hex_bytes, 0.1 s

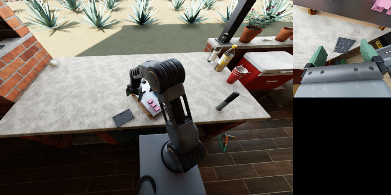R -95 600 442, -14 96 -23, 87 0 -50, 94. Base. Head -4 54. Camera 716, 0 81 59, 100 0 0

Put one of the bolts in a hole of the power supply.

7B68088157747CC63B007800800800800800
